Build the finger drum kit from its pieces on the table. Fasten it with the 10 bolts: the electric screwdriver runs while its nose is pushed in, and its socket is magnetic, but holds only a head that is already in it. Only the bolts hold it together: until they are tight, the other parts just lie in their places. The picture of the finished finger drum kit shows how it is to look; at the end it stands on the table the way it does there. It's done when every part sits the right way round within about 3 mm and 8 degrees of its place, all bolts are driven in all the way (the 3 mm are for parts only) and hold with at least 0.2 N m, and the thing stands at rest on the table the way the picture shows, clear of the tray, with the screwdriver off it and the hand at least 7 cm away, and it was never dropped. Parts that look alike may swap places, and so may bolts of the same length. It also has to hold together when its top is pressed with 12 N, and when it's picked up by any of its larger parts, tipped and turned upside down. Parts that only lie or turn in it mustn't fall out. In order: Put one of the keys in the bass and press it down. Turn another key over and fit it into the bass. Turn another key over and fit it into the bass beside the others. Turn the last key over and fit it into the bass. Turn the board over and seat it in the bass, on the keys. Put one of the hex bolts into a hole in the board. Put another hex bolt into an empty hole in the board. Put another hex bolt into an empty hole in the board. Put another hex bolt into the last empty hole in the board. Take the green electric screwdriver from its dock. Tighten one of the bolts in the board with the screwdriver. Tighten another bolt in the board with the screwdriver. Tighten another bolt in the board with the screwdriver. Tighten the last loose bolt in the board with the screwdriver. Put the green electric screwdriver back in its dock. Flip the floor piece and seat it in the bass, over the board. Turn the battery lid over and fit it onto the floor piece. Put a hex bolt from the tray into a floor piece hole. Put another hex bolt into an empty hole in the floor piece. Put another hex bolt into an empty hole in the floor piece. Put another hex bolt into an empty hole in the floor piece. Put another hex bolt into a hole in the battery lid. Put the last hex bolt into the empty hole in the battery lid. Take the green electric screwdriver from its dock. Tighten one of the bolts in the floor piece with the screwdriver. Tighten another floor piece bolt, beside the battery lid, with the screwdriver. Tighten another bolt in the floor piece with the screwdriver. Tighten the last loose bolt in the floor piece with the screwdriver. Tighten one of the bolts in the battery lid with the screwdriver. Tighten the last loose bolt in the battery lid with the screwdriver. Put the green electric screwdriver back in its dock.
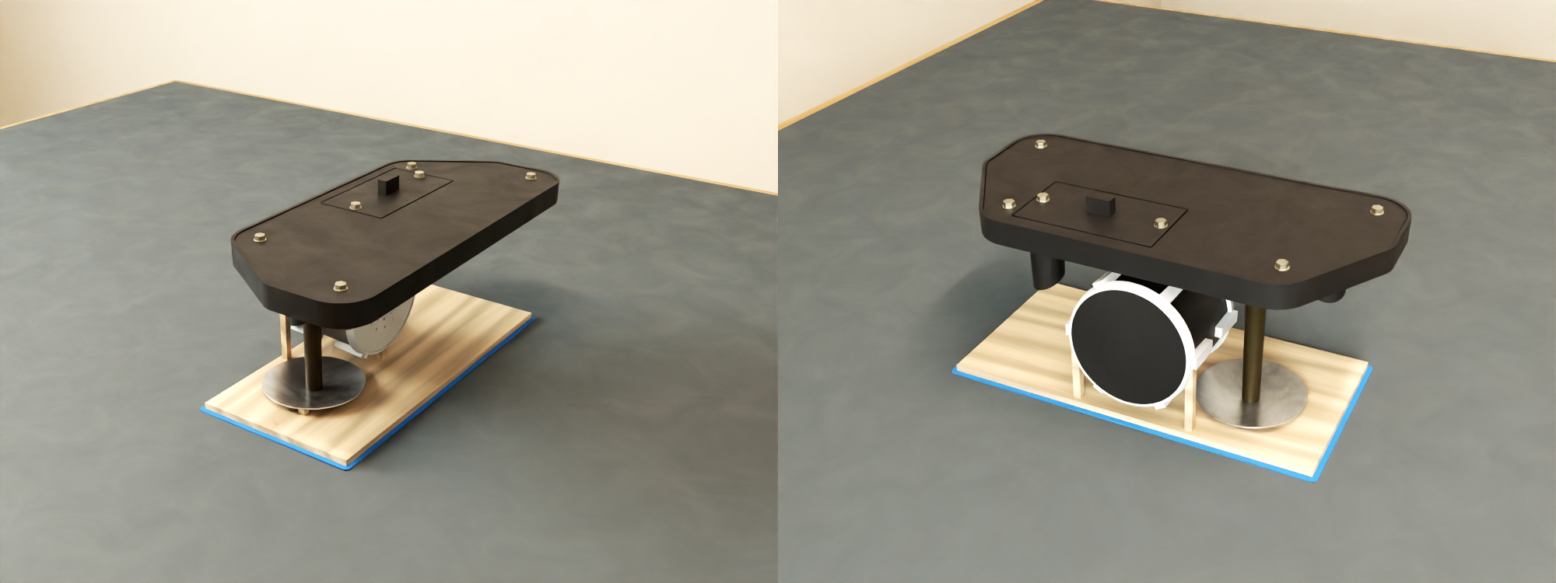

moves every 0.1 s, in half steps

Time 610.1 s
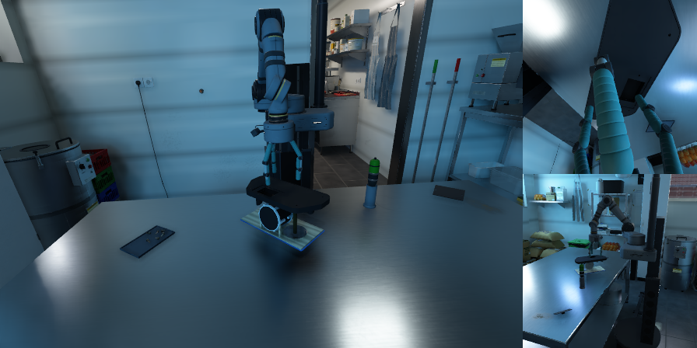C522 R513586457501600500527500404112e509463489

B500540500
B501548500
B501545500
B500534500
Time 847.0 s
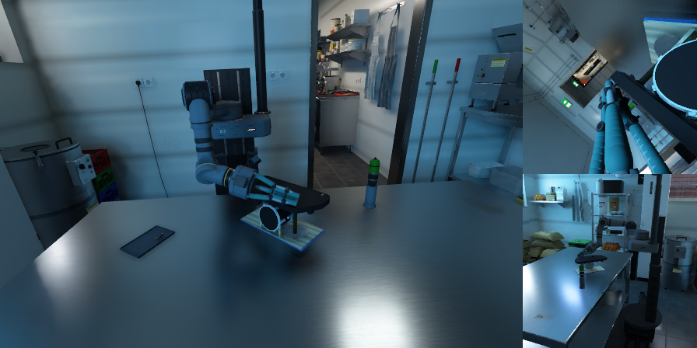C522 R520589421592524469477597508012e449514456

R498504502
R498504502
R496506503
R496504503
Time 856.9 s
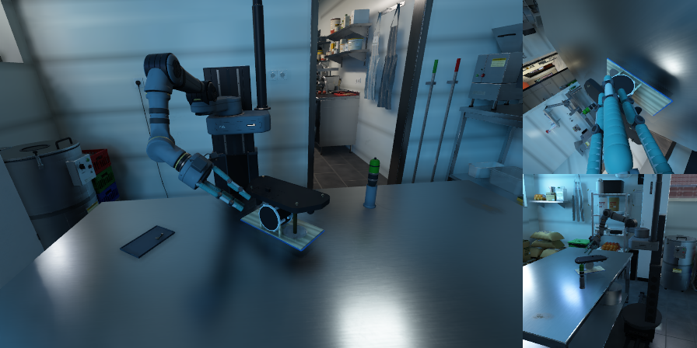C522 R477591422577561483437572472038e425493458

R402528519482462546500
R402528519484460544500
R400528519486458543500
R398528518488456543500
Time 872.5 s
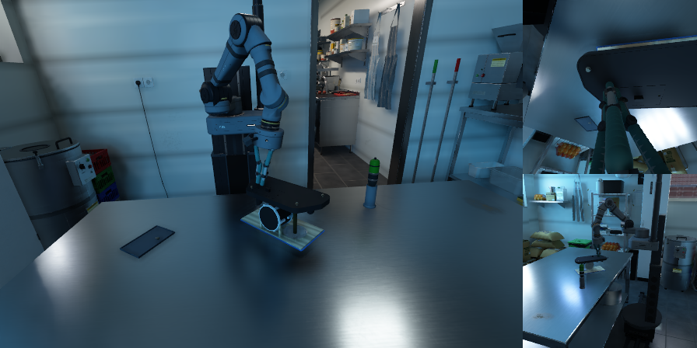C522 R495591462481598503597519485007e489467481

hold
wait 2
R500500500500500500511
R500498498
R500496498500500500512
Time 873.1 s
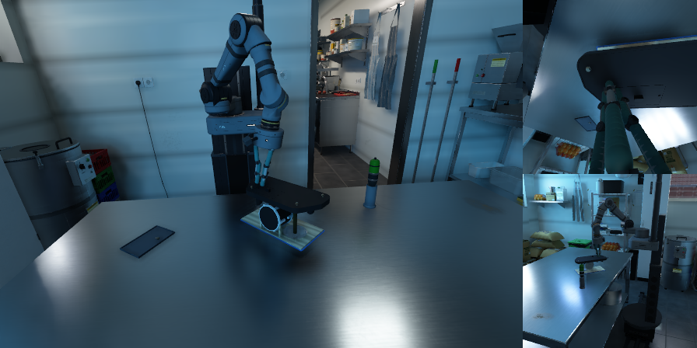C522 R495591462481598503597519485018e489467481

R500496500
R498492502501500496520
R496484503500500490500
R492482502499500482500
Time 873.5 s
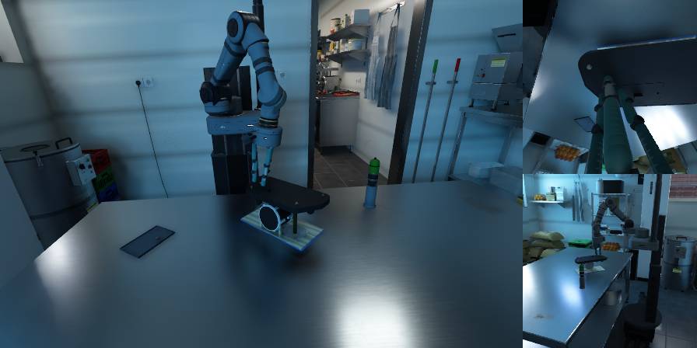C522 R494589462484599503598516485037e486465482

R488484502497500472500
R488490502495500476500
R494496499498500488500
hold
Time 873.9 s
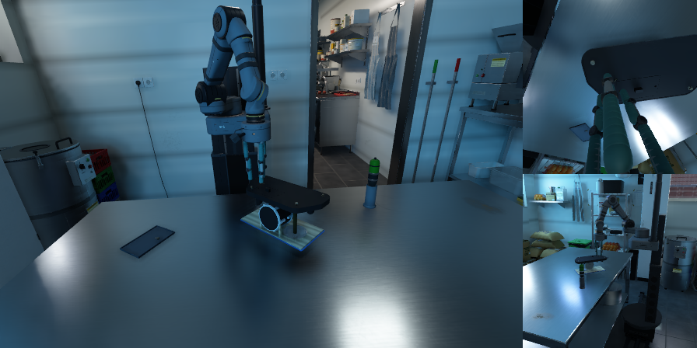C522 R492586463499600500599501485042e476461485

R502500500
hold
hold
hold
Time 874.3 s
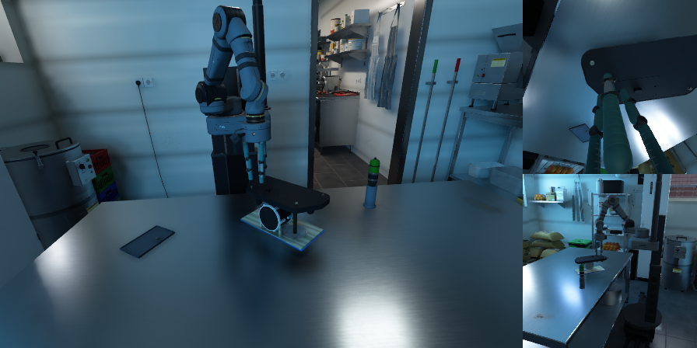C522 R492586463499600501599501485042e476461485

hold
hold
hold
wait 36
R500502500500502500475
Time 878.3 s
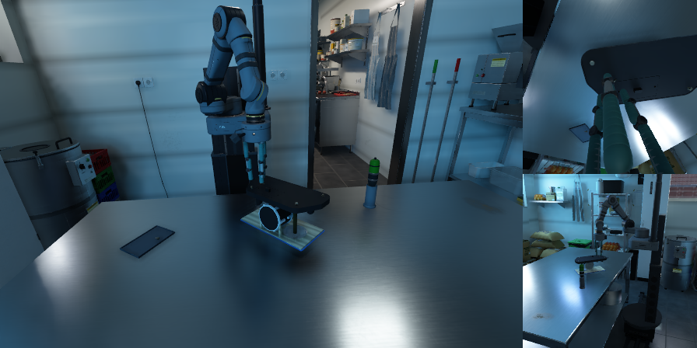C522 R492586463499600501599501485042e476461485

R500506500500504500500
R500508502500506500500
R498508502500508500500
R498508502500506498500
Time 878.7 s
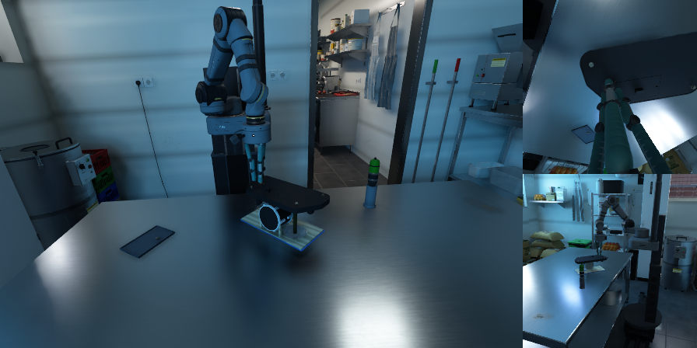C522 R492588463499600501598501481017e476461484

R500508500
R500508500
R500508500
R500508500
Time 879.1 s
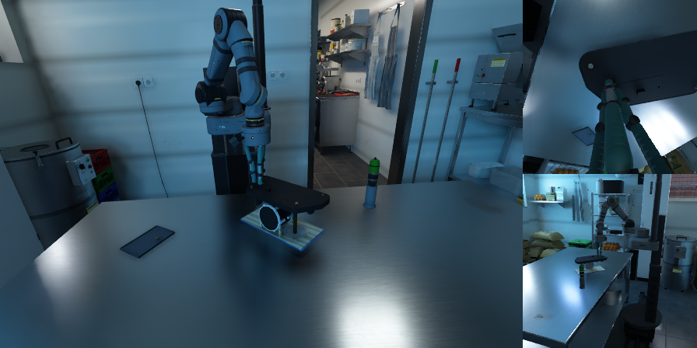C522 R492590463500600500598500480017e477462483

R500508500
R500510500
R500510500
R502506500
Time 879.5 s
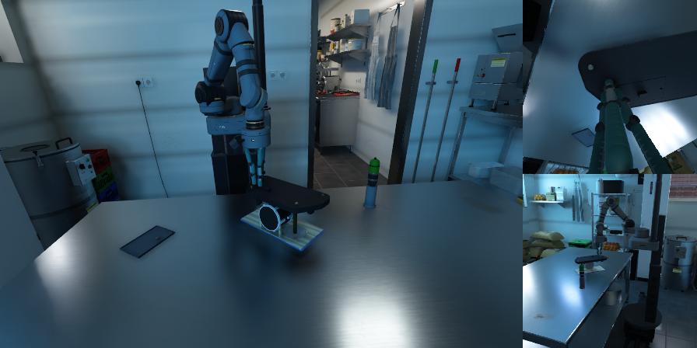C522 R492591463500600500598500480017e477464482

R500500500
hold
hold
hold
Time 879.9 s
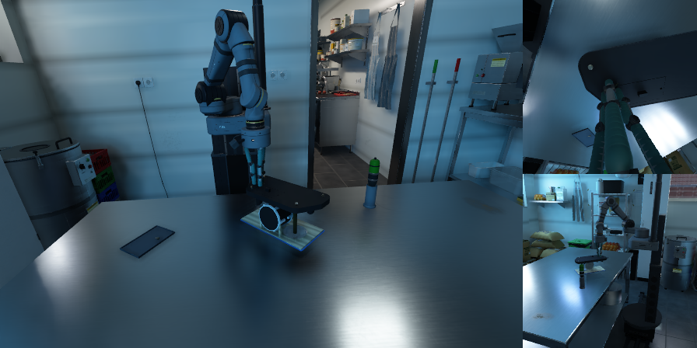C522 R492591463500600500598500480017e477464482

hold
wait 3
R502500500
R504500497500500500490
R502502498
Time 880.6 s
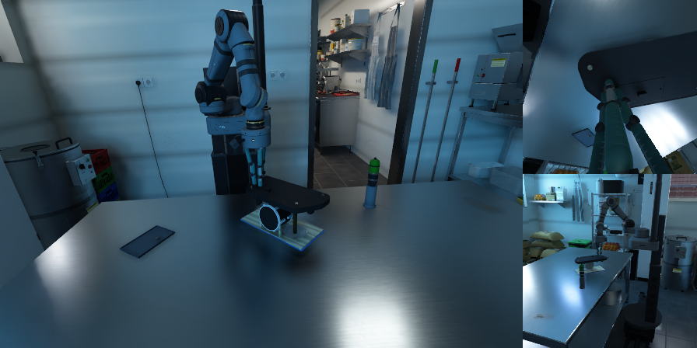C522 R493591463500600500598500480015e477464482

R500502500
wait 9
R500502500
hold
hold
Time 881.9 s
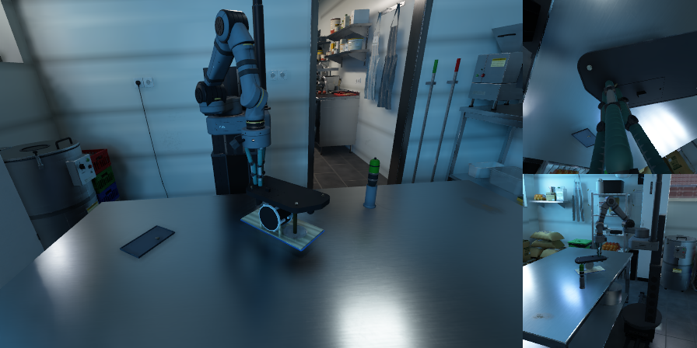C522 R493591463500600500598500480012e477464482

R500500500500500502500
R500490500495496505500
R500476500490488510500
R498478500483480518500e518488539
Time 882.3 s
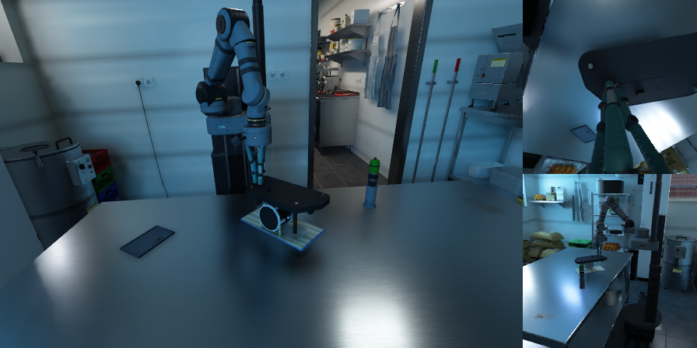C522 R492589463497600497599503484012e479462485

R496488499476472525500
R495492495471468530500
R495492495469464539500
R495492497466458547500
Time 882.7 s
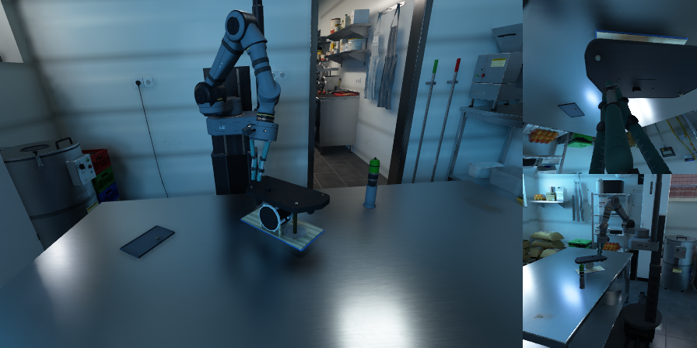C522 R491587462478594475597524505012e487463494

R497490496468456553500
R497490496469460559500
R496490499471462563500
R496490501474464566500
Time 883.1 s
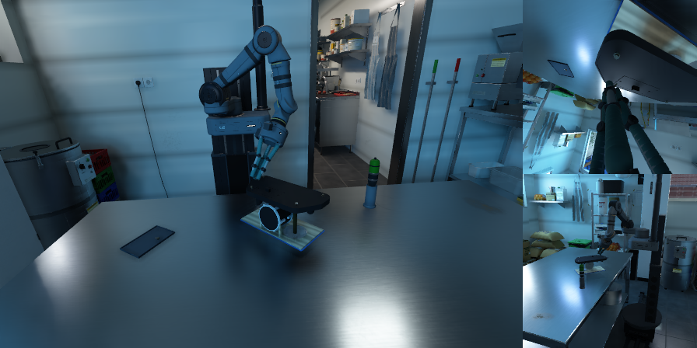C522 R490585462455571446573564523012e510475505

R493490503476470568500
R493492503479474569500e608618554
R495498505484480562500
R495504505488488551500
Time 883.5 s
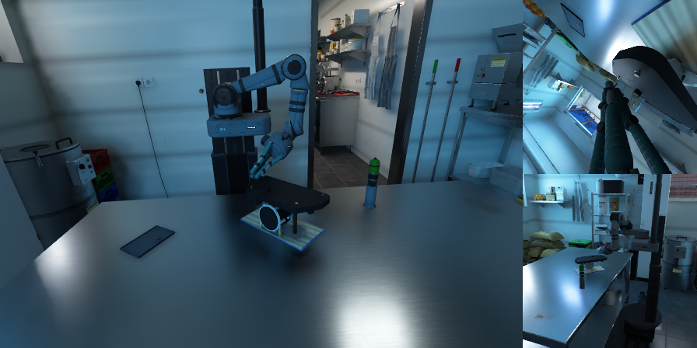C522 R489583462441535427529593521012e533499516

R496504503492494530500
R498502500498498511500
R498500500
hold
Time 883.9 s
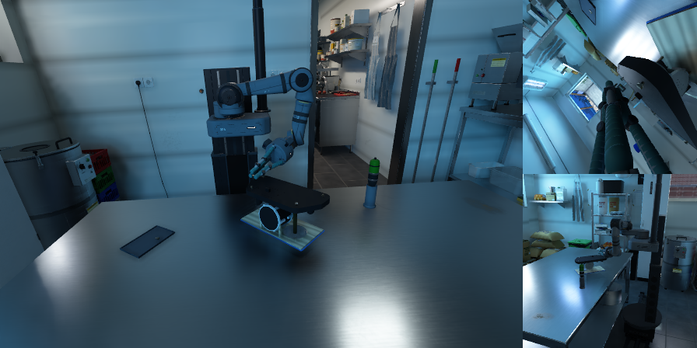C522 R488584463439524425515597519012e539507519

hold
hold
hold
hold
hold
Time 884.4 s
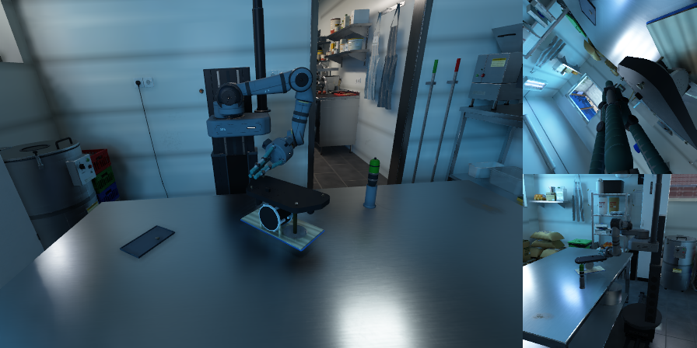C522 R488584463439524425515597519012e538507519

hold
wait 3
R503502493
R511506482
R515508475
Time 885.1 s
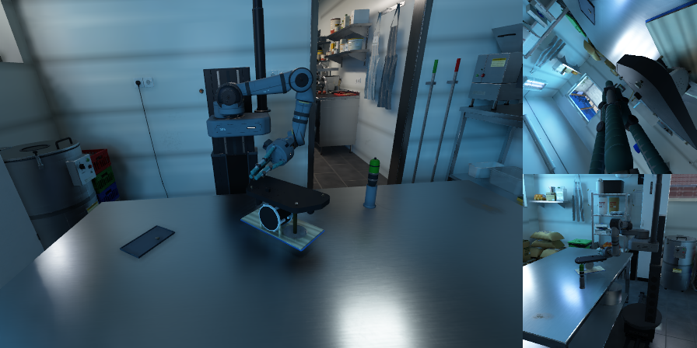C522 R489584461438524425515597519012e539507516

R519512472500498500500
R516514477
R509516486
R503512493
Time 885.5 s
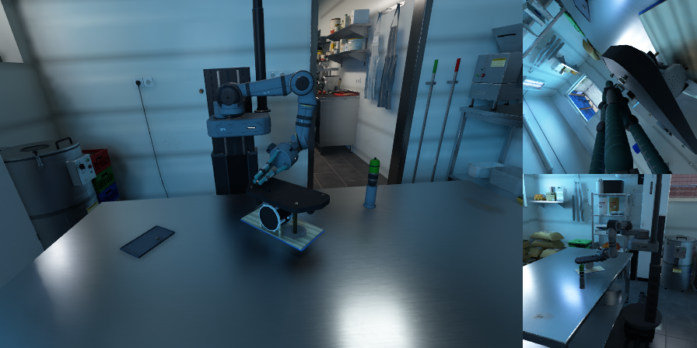C522 R493587456439524425515597519012e539510512

hold
R500500500
hold
hold
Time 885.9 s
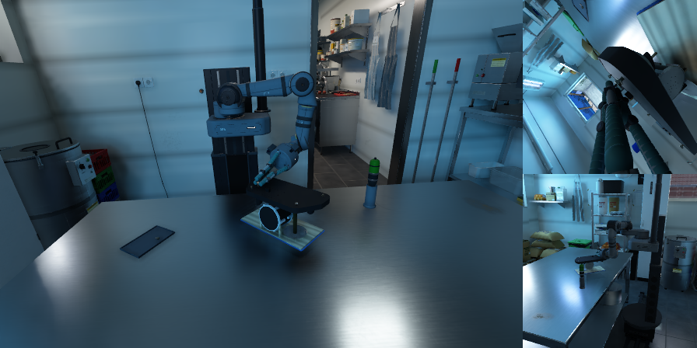C522 R493588456439524424515597519012e539511512

hold
R500502500
R500504500
R500506500
R500508500
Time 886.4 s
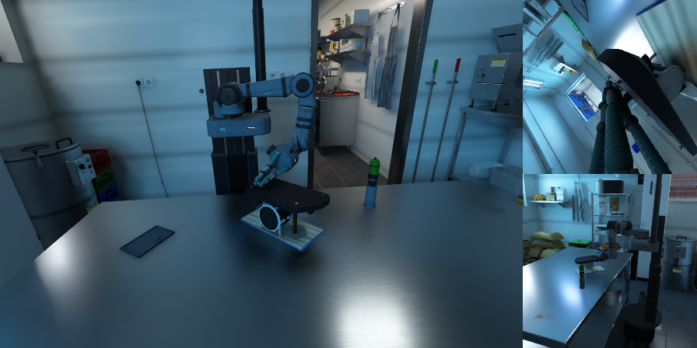C522 R493589456439524424515597519012e539512512

R502508500
R502506500
R500500500
hold
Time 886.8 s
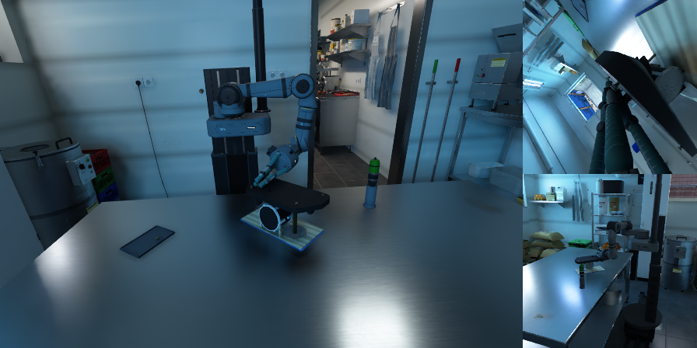C522 R493589456439524424515597519012e539513512

hold
hold
hold
hold
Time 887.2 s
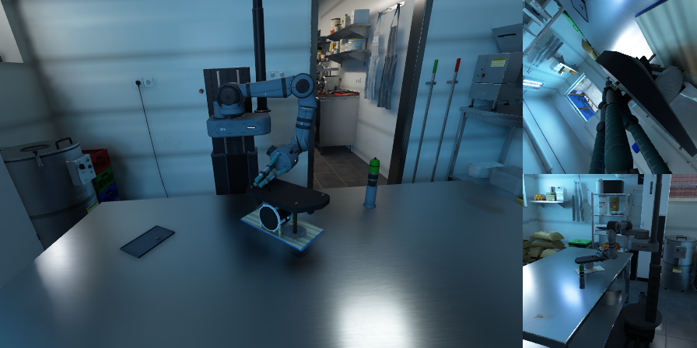C522 R493589456439524424515597519012e539512512

hold
R502500498
R502502498
R501504496
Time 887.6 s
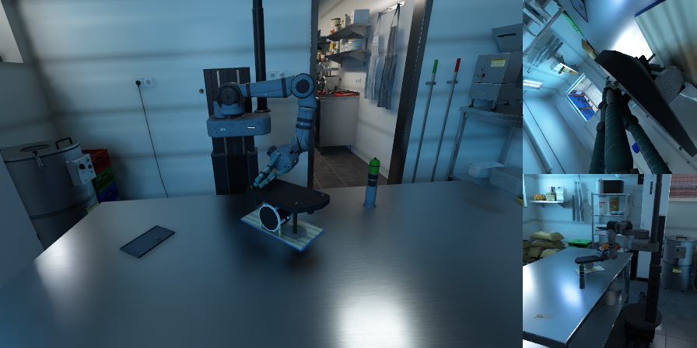C522 R493590456439524425515597519012e539512511

R499504496
hold
R497502496
R495502497
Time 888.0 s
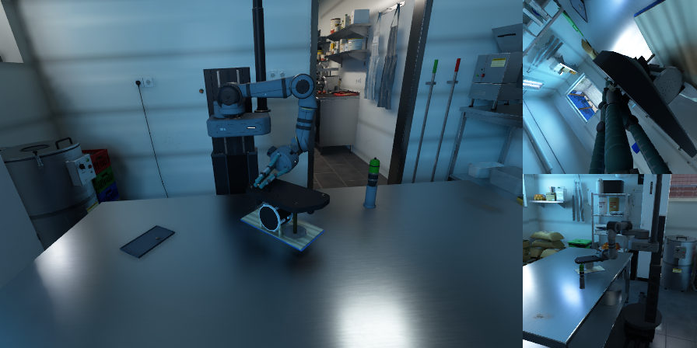C522 R493590455439524425515597519012e539513511

R496502499
R496502501
R498502502
R501500504
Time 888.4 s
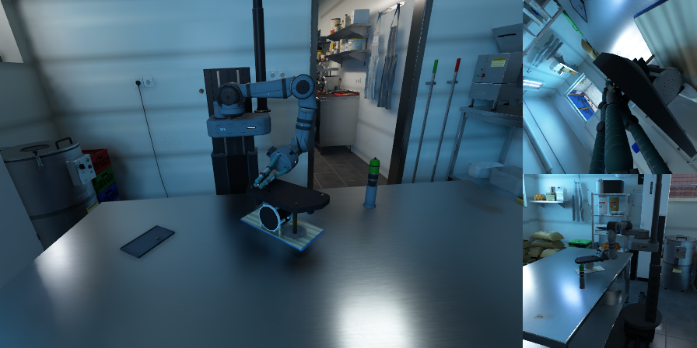C522 R493590456439524424515597519012e539513512

hold
R503502504
hold
R505502503
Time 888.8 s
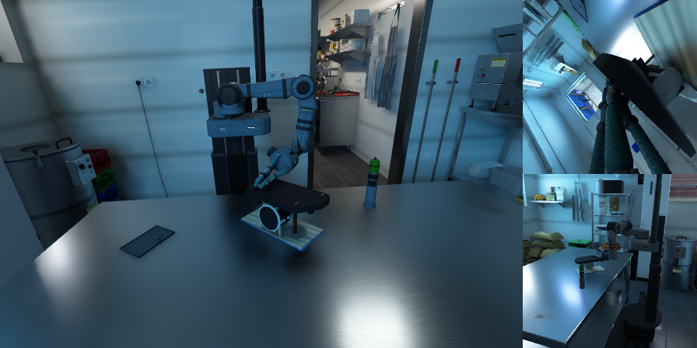C522 R493590456439524424515597519012e540514512

hold
hold
R504502501
hold
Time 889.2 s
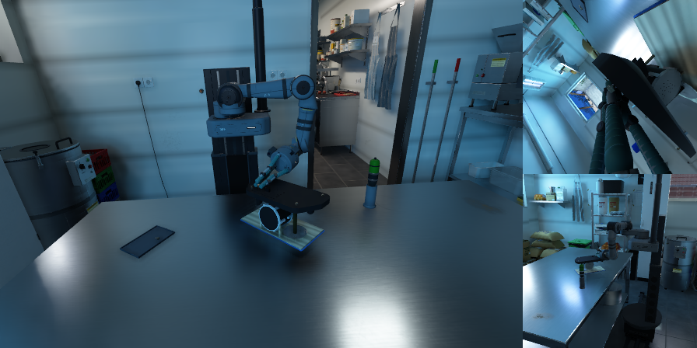C522 R493590456439524425515597518012e540514512

R504500497
hold
R502502498
R500502498
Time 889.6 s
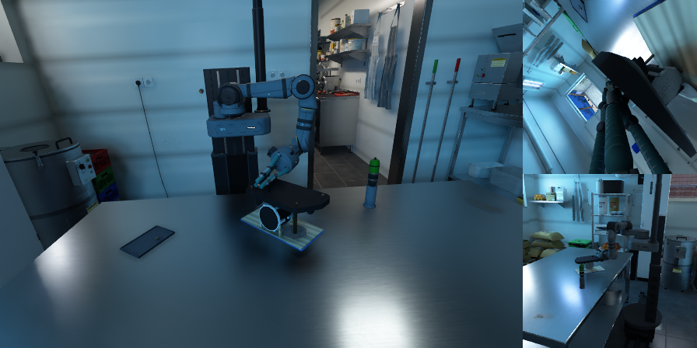C522 R493590456439524425515597519012e540513511

R500502500
hold
hold
hold
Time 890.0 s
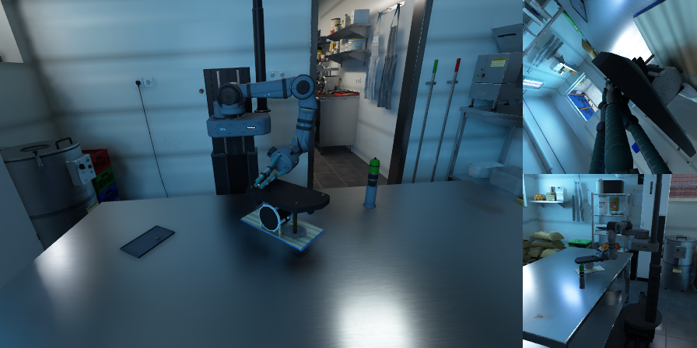C522 R493590456439524424515597519012e540514512

R498502500
hold
Re551506492
R500502500
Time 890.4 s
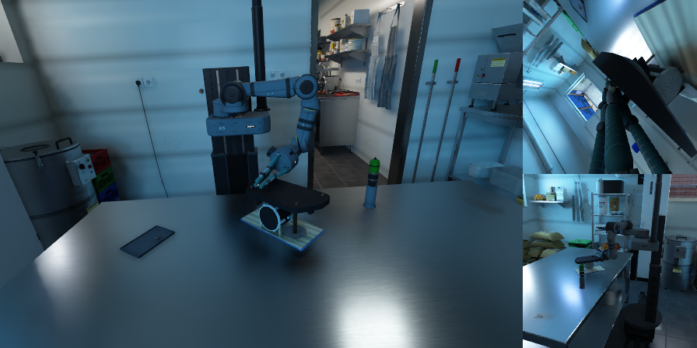C522 R493590456439524424515597519012e544514511

R502502502500500500514
R498500500500500500506
R498498500
R502498500
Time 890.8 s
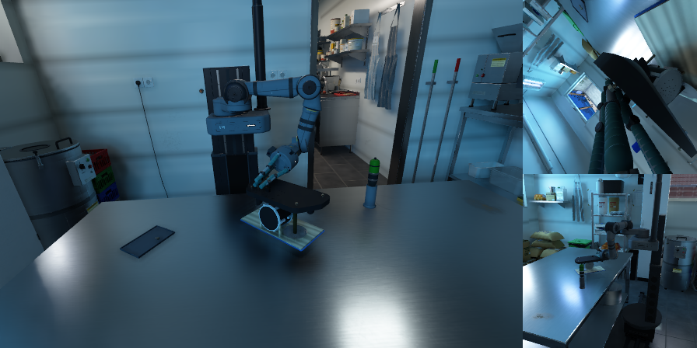C522 R493590456439524424515597519018e546514511

R502492502
R497480505
R491476514
R485480525
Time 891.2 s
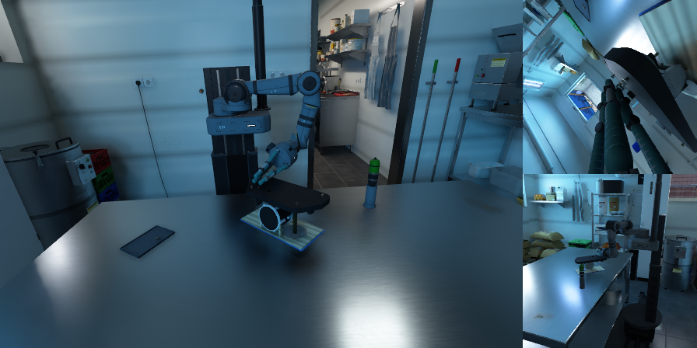C522 R492586458439524424515597519018e546510512

R481486530
R483490528
R489494518
R496498509
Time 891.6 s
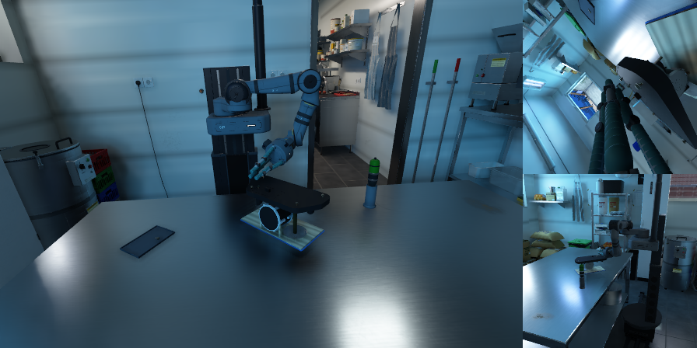C522 R489584463440524424515597519018e547509518

R498500502
hold
hold
hold
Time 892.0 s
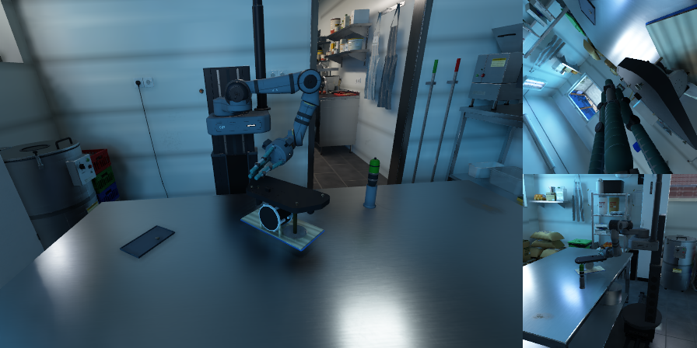C522 R489584463439524424515597519018e547509519

hold
hold
hold
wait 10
R500494500499504496500
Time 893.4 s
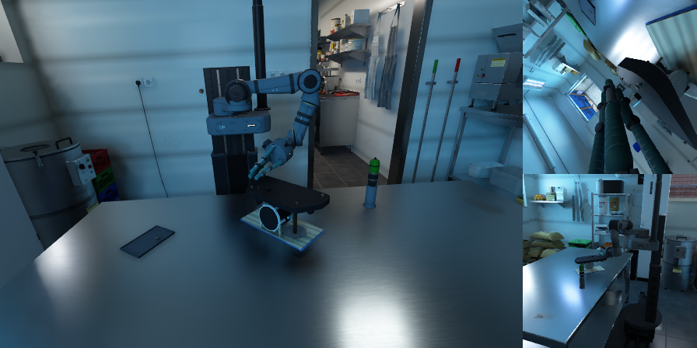C522 R489584463439524424515597519018e547509518

R496478501496514489500
R487468498492528481500
R470476492488546470500
R455492488483560463500
